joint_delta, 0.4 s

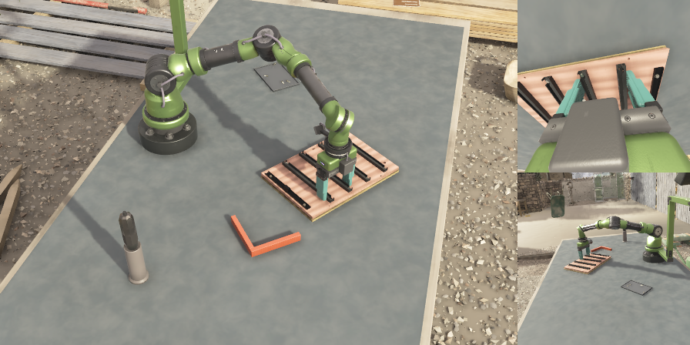R joints -21 70 -68 73 37 91 -36, 520 -117 33, 0 0 -100, -59 -81 0, 78. Camera 716 -1380 1203, -23 71 -66, 96 29 -2

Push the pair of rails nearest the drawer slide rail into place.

R500500500502499500500497
